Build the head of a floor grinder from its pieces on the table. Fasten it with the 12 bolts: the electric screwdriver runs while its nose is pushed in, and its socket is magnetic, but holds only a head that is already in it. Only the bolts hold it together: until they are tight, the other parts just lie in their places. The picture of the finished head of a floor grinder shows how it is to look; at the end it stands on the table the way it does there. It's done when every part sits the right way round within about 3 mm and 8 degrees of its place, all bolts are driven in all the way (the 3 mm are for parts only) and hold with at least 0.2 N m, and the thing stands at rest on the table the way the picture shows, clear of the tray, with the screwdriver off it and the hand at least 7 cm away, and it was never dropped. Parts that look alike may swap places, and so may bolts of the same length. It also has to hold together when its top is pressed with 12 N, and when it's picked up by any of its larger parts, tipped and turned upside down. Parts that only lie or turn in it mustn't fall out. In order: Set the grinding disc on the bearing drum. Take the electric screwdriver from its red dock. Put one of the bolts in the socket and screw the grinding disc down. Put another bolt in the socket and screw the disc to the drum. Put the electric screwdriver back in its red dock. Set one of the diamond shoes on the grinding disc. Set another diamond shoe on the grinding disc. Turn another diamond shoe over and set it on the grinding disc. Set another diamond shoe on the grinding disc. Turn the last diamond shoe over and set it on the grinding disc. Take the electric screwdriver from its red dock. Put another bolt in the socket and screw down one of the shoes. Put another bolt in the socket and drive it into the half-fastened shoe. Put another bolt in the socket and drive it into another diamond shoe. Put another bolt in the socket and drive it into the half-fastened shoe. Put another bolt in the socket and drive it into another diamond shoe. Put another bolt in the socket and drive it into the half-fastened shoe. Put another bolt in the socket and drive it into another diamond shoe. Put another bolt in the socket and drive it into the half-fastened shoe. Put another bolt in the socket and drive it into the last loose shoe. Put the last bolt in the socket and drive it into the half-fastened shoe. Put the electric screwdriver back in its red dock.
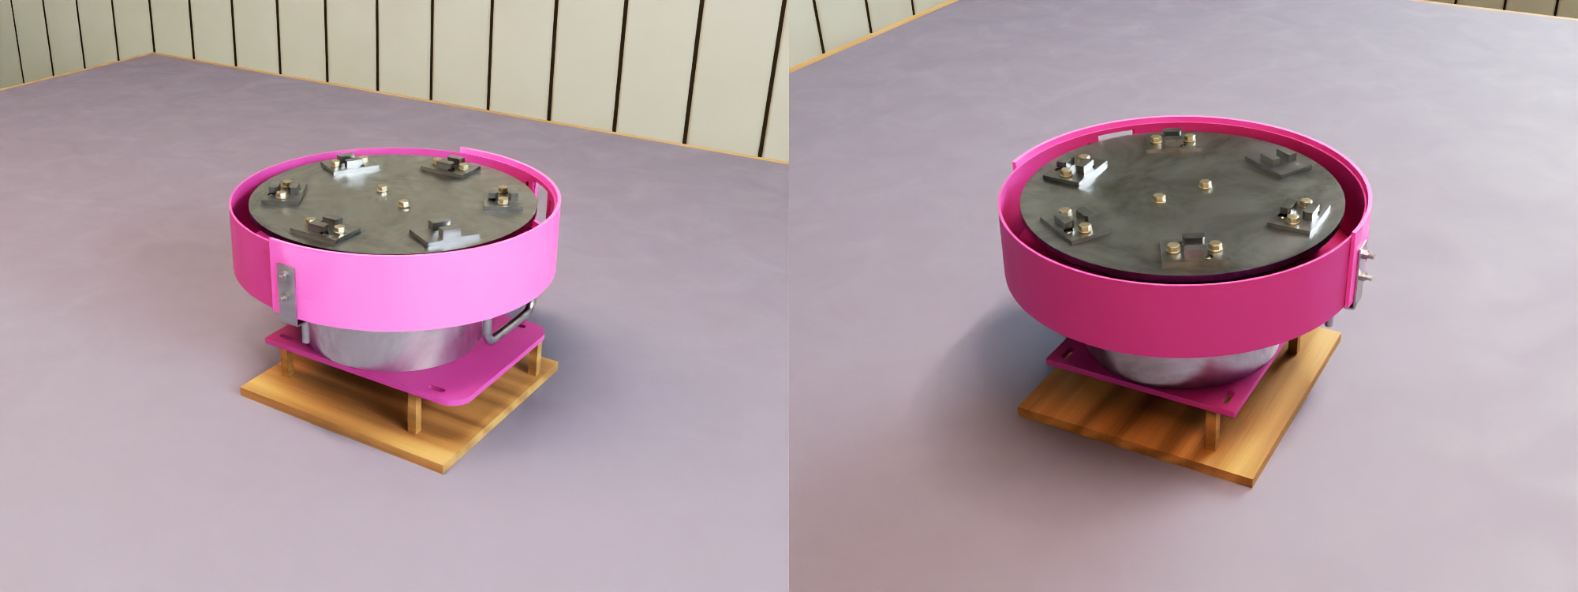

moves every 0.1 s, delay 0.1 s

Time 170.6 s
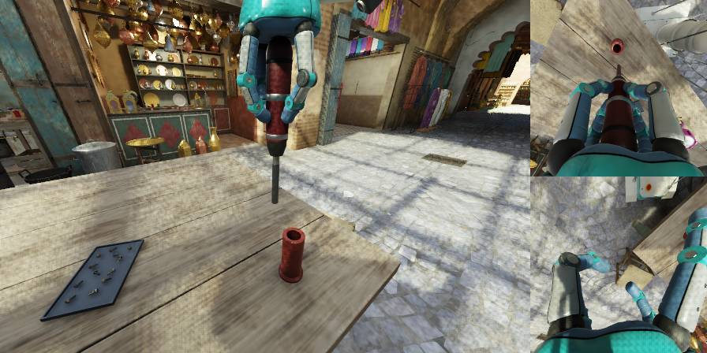C525 R585510291500600500445500584034t500476611i596500608m500523611r409500613e640463244 L504503310500600501555501416023t500518623i518500623m500482623r481500623e432459306 E507525

L453472497m499534475
L453472496m499534475e456480486
L454473495m499534475e457478482
L455473495m499534475
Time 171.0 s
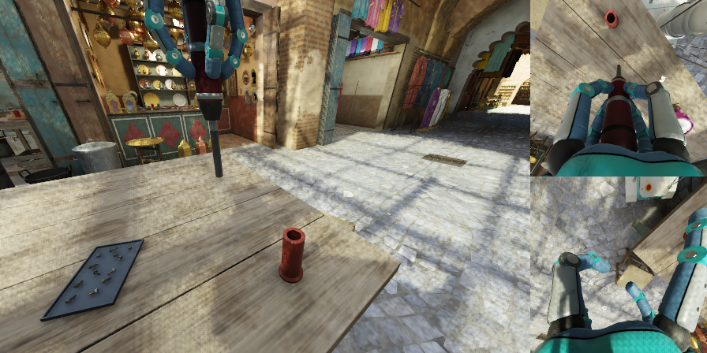C525 R585510291500600500445500584034t500476611i596500608m500523611r409500613e640463244 L483492308500600501555501416023t500518623i518500623m500482623r481500623e412452302 E507525

L458474497m499534475
L460475497m499534475e467487479
L466478496m499534475e472482477
L476484497m499534475
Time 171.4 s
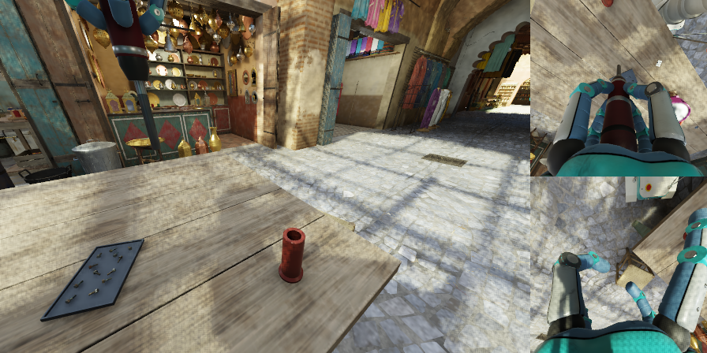C525 R585510291500600500445500584034t500476611i596500608m500523611r409500613e640463244 L464481307501600501555500416023t500518623i518500623m500482623r481500623e395446293 E507525

L487489498m499534475
L495494500m499534475
Lt500476485m499534475
Lm499534475
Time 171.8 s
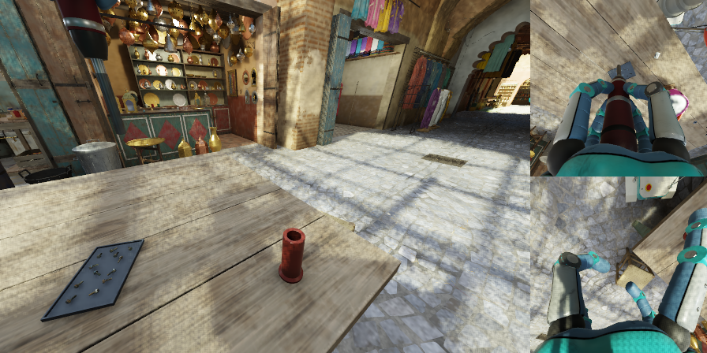C525 R585510291500600500445500584034t500476611i596500608m500523611r409500613e640463244 L457477307500600501555500416023t500518623i518500623m500482623r481500623e390443288 E507525

Lm499534475
Lm499534475
L500498499i466501474m499534475
Lm499534475
Lm499534475
R501499498 L501497499m499534475 B500500496
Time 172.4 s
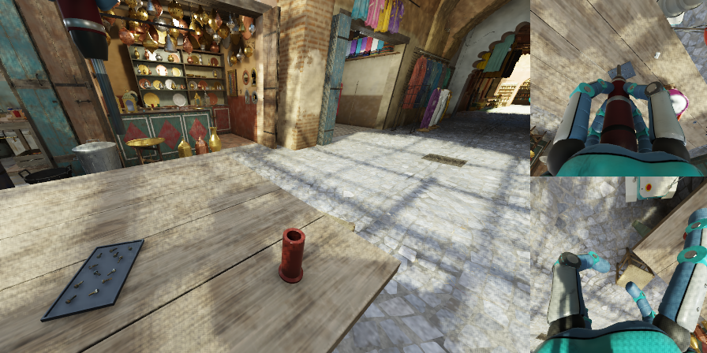C525 R585510291500600500445500584034t500476611i596500608m500523611r409500613e640463244 L457477307500600501555500416023t500518623i518500623m500482623r481500623e390443288 E507525

R504499495500501500500 L504497501500501500500m499534475 B500500485
R509498490500503500500 L511497503500504500500m499534475 B500500470
R514498483500505500500 L518498504500505500500m499534475 B500499457
R516499482500506500500 L521498505500505500500i466501474m499534475 B500498448
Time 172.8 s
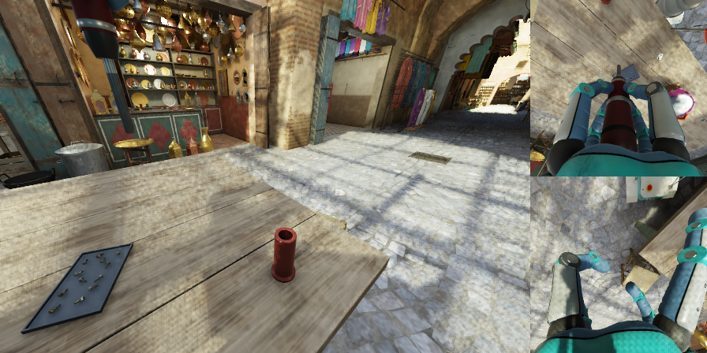C525 R588510288500600500448500585034t500476611i596500608m500523611r409500613e641463244 L460477308500600500552500415023t500518623i518500623m500482623r481500623e391444288 E507525

R515499485500505500500 L520498506500505500500i466501474m499534475 B500496439
R514499485500504500500 L518498505500505500500i466501474m499534475 B500495432
R513498486500503500500 L515497502500504500500i466501474m499534475e515496505 B500492429
R510498491500503500500 L512497501i466501474m499534475 B500490429
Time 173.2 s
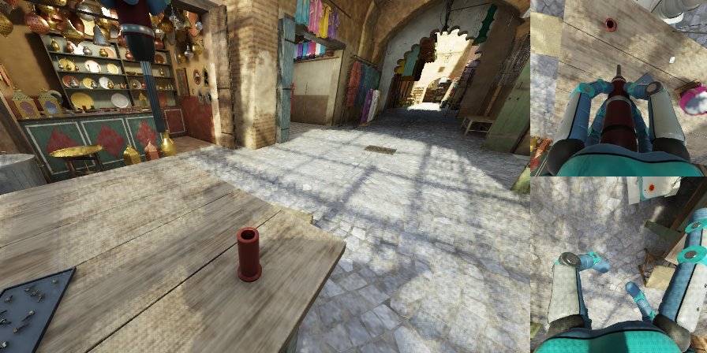C525 R594510281500600500454500589034t500476611i596500608m500523611r409500613e644460234 L468477311500600500545500411023t500518623i518500623m500482623r481500623e398444292 E507525

R507498495 L509498500m499534475 B501487431
R505499500500500500500 L505498499m498534475 B500485436
R502499503500498500500 L500498497501499500500m498534475 B499482446
R497498508500497500500 L494497495501497500500m498534475 B498480455
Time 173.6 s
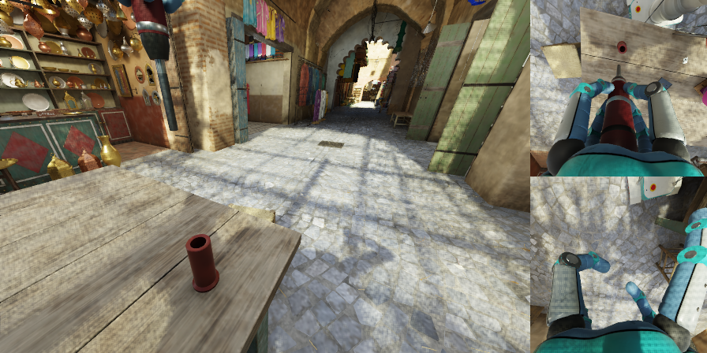C525 R597510280500600500456500590034t500476611i596500608m500523611r409500613e645458228 L472477310500600500545500411023t500518623i518500623m500482623r481500623e402442294 E507525

R496498511500496500500 L492498495500497500500m498534475 B498478463
R495499512500496500500 L491498495500496500500m498534475 B498477473
R493499513500496500500 L489498494500496500500m498534475 B497476486
R489498514500495500500 L485497492500495500500m498534475 B491475497
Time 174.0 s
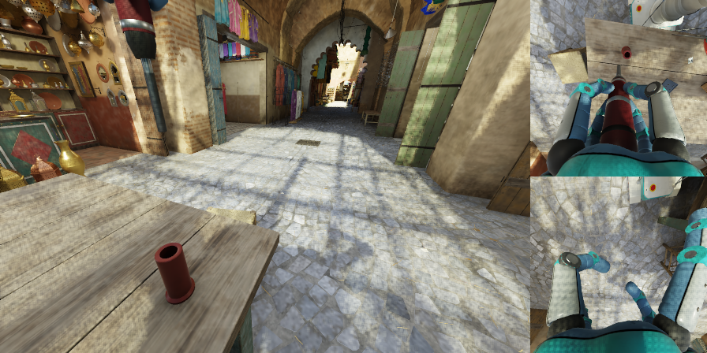C525 R596510285500600500451500587034t500476611i596500608m500523611r409500613e644460230 L468477308500600501550501413023t500518623i518500623m500482623r481500623e400442293 E507525

R489497511501496500500 L486497491500496500500m498534475 B479474498
R495497501 L494496493m498534475r535501474 B464478480
R505497489501502500500 L507496496500502500500m498534475 B452480474
R507498487500503500500 L510496499500503500500m498534475 B446481473
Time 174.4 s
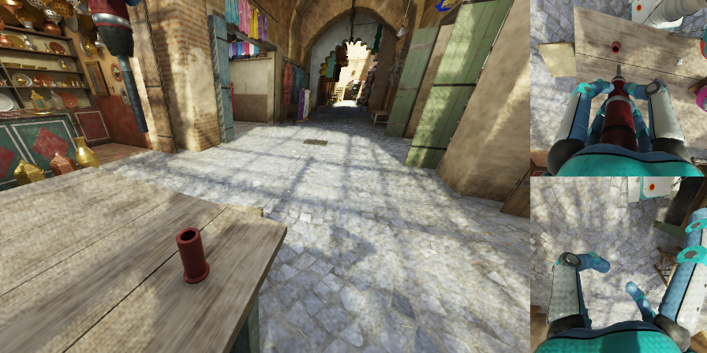C525 R593510288500600500447500585034t500476611i596500608m500523611r409500613e643462239 L465477306500600500553500415023t500518623i518500623m500482623r481500623e397442293 E507525

R503499493 L504498502m498534475 B446482473
R499499498500501500500 Lm498534475 B452482473
L499499502m498534475 B464483473
R499499501 L499498502m498534475 B479483473
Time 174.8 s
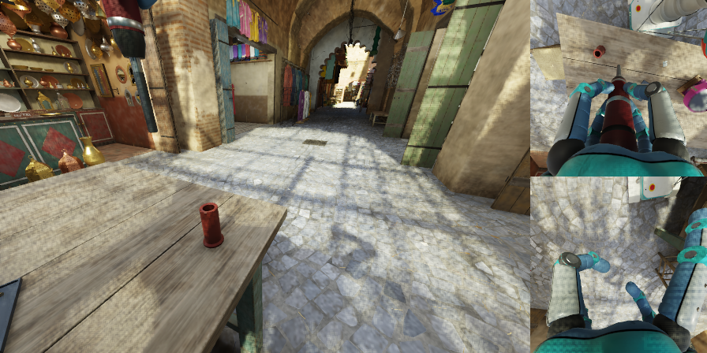C525 R594510286500600500449500586034t500476611i596500608m500523611r409500613e644461236 L467477308500600500551500414023t500518623i518500623m500482623r481500623e399442295 E507525

R498499503 L498498503m498534475 B489483475
R496500506500499500500 L496499502i466501473m498534475 B494483489
R489499510500497500500 L487498496500497500500i466501473m498534475 B496483504
R484497514500495500500 L480497490500495500500m498534475 B496482518
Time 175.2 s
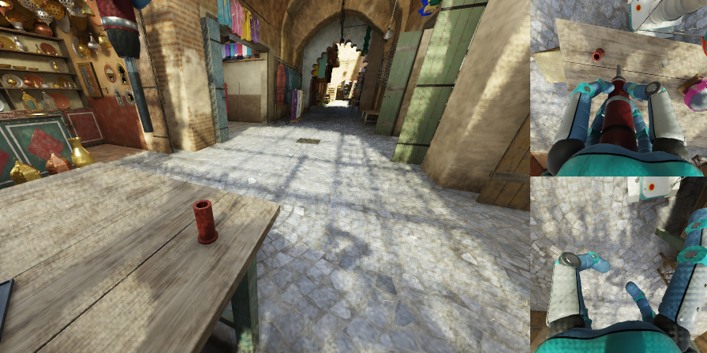C525 R592510287500600500448500586034t500476611i596500608m500523611r409500613e643461235 L465477307500600500552500414023t500518623i518500622m500482623r481500623e397442292 E507525

R482498517500494500500 L479497490500494500500m498534475 B495482531
R483499516500494499500 L481498491500494500500m498534475r535501474 B495483537
R486498512500495499500 L484498493500496500500m498534475r535501474 B496485539
R490498507 L489497495500497500500m498534475r535501474 B496486544
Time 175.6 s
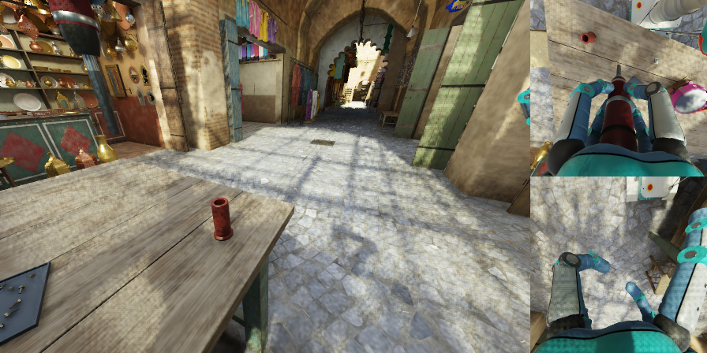C525 R585510295500600499441501581034t500476611i596500608m500523611r409500613e639465245 L456477304500600500559500419023t500518623i518500622m500482623r481500623e391443289 E507525

R490499507501498500500e494499510 L490497496500497500500m498534475r535501474 B496487552
R488499507501497500500 L488498495500498500500m498534475r535501474e489497490 B496489555
R489498506500497500500 L488498496500498500500m498534475r535501474 B496492558
R490498505 L490497496500498500500m498534475r535501474 B497494562
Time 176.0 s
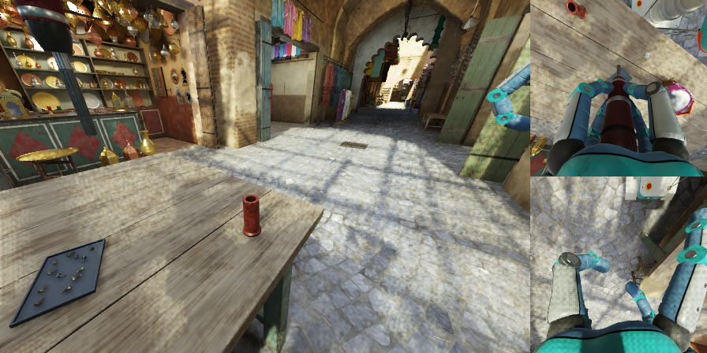C525 R580510298500600500438500578034t500476611i596500608m500523611r409500613e636465249 L451477302500600500562500422023t500518623i518500622m500482623r481500623e386443286 E507525

R490500504500499500500 L490498497500498501500m498534475r535501474 B497496567
R489499505500498500500 L489498497500498501500m498534475r535501474 B497498573
R489498505500498500500 L488498496500498500500m498534475r535501474 B498500575
R491497503 L490497496m498534475r535501474 B500503574
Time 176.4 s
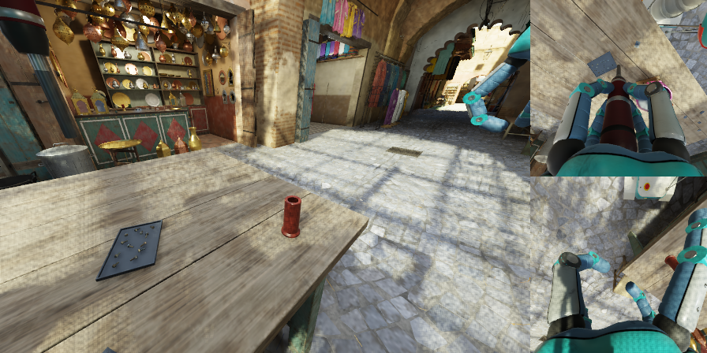C525 R576510301500600500436501577034t500476611i596500608m500523611r409500613e634466253 L446477301500600500564500424023t500518623i518500622m500482623r481500623e383443284 E507525

R492498503500499500500 L492497498500499500500m498534475r535501474 B500506578
R490499503500498500500 L491498498m498534475r535501474 B501508583
R490499503 L490498497500499500500m498534475r535501474 B502511584
R491499502 L492498498t500477486m498534475r535501474 B502513581
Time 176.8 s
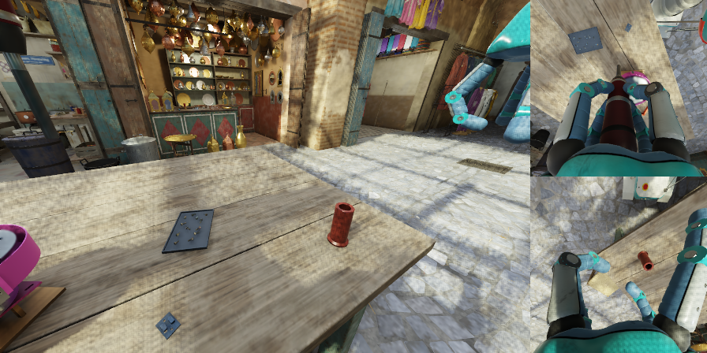C525 R571510302500600500434501575034t500476611i596500608m500523611r409500613e631466256 L442477300500600500566500425023t500518623i518500622m500482623r481500623e379443281 E507525

R495498500 L495498500m498534475r535501474 B501517578
R497498498 L497497501m498534475 B501520575
R497498497500501500500 L497497503500501500500m498534475 B500522572
R497499497 L497498503m498534475 B499525570
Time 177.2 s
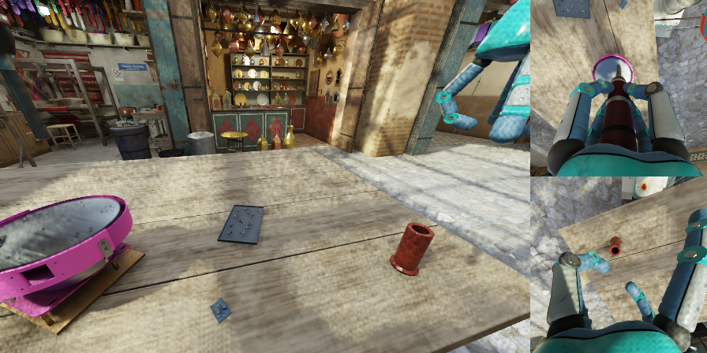C525 R569510302500600500434501576034t500476611i596500608m500523611r409500613e629466258 L440477300500600500566500425023t500518623i518500622m500482623r481500623e377444278 E507525

R497499497 L497498501500501500500m498534475 B499528571
R495498498 L495497500m498534475 B499531569
R496498499501501500500 L496498503500501500500m498534475 B498534562
R500499496501502500500 L500497503500502500500m498534475 B498536557
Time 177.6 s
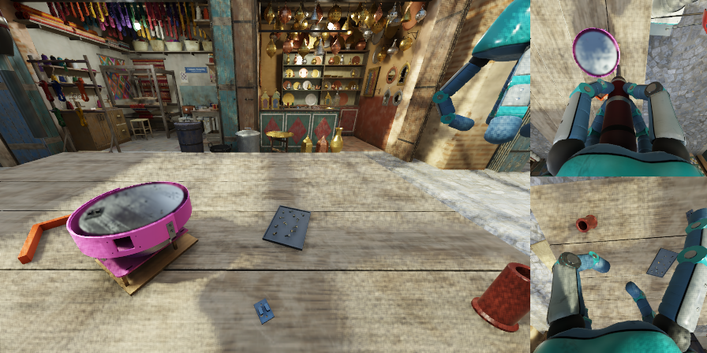C525 R567510302500600500435501576034t500476611i596500608m500523611r409500613e629466259 L438477301500600500565500424023t500518623i518500622m500482623r481500623e376444277 E507525

R501499494500503501500 L501497504500502500500m498534475 B497539553
R500499495 L500498505500502500500m498534475 B497542548
R500498495500502500500 L501498504m498534475 B497544548
R498498496 L499497501501501500500m498534475 B498546546
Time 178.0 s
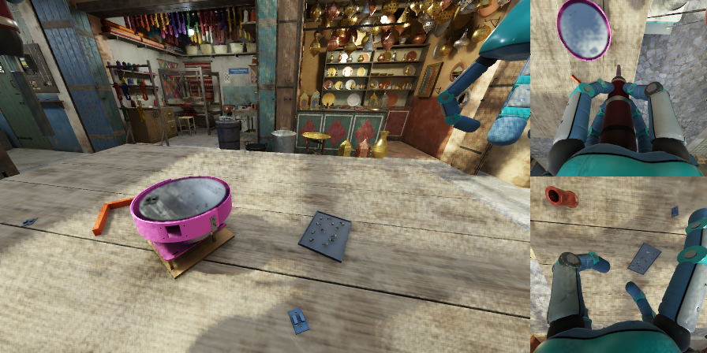C525 R567510300500600500438500578034t500476611i596500608m500523611r409500613e629466259 L438477303500600500562500422023t500518623i517500622m500482623r481500623e376444278 E507525

R499498497500501500500 L498498502500501500500m498534475 B499548541
R499499497500501500500 L499498502500501500500m498534475 B500549542
L499498500m498534475 B501550542
R498498498 L498497499m498534475 B502551539
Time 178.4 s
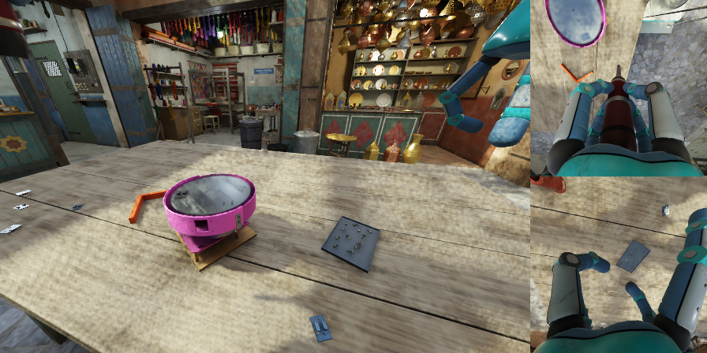C525 R567510298500600500439500579034t500476611i596500608m500523611r409500613e629466260 L438477304500600500561500421023t500518622i518500622m500482623r481500623e376445277 E507525

R500498496500501500500 L500497501500501500500m498534475 B504553532
R504498494500503500500 L505498504500503500500m498534475 B506554521
R510499491500504500500 L511498509500505500500m498534475 B507555500
R517499484500506500500 L520497512500506500500m498534475
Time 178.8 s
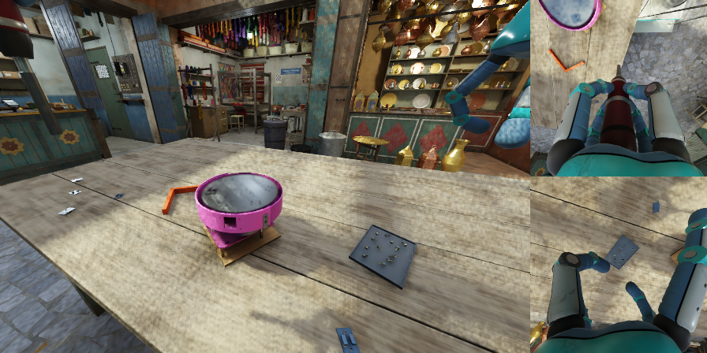C525 R568510297500600500441500581034t500476611i596500608m500523611r409500613e630466260 L439477306501600500559500419023t500518622i517500622m500482623r481500623e376445276 E507525

R518498482500506500500 L521496509501506501500m498534475
R508498490 Lm498534475
R494498502500499500500 L494498495500498500500m498534475
R490498507500497500500 L488499494m498534475
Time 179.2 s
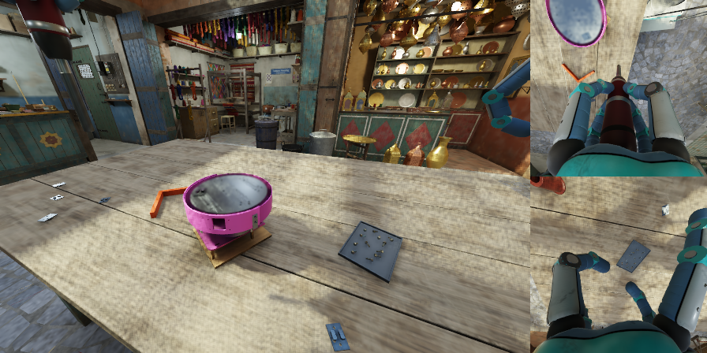C525 R572510292500600500446500584034t500476611i596500608m500523611r409500613e634465254 L444477309499600501554501416023t500518622i518500622m500482622r481500623e382445283 E507525

R495499504 L494499495500498499500m498534475
R502499498500500500500 L501497498500500500500m498534475
R504499495500501500500 L505497501500501500500m498534475
R503499496500501500500 L504498502500501500500t499477486m498534475
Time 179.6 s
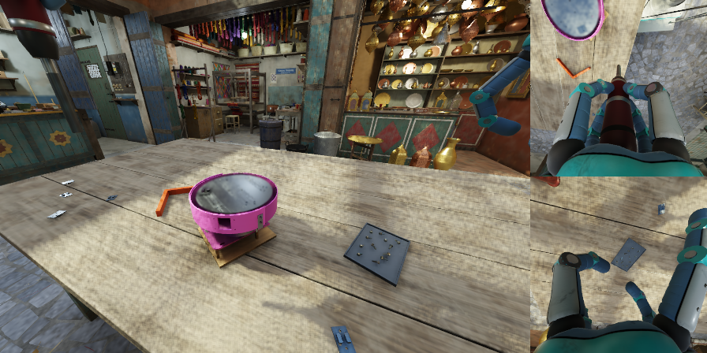C525 R571510293500600500445500583034t500476611i596500608m500523611r409500613e632465257 L443477308500600500555500417022t500517622i517500622m500482622r481500623e380445280 E507525

R502499498500501500500 L502498501t499477486m498534475
R500498499500500500500 L500498499t499477486m497534475 B500500500
R499498499 Lt499477486m497534475
L496497496t499477486m497534475
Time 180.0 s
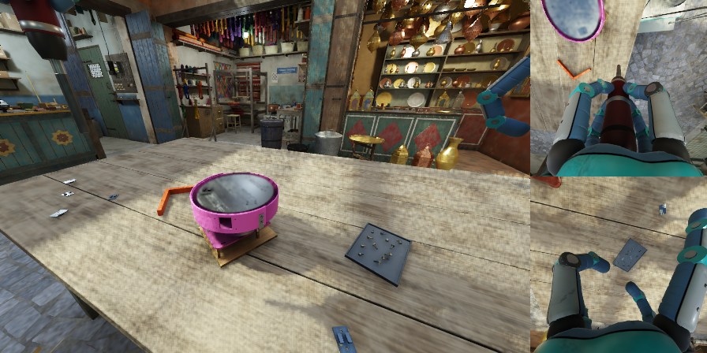C525 R571510293500600499445500584034t500476611i596500608m500523611r409500613e633465253 L443477309500600500555500416022t500517622i517500622m500482623r481500623e381445283 E507525

R503499497500501500500 L503498501500501500500t499477486m497534475
R504501499500501500500 Lm497534475
R500499498 Lm497534475
R497497498 L497497495m497534475
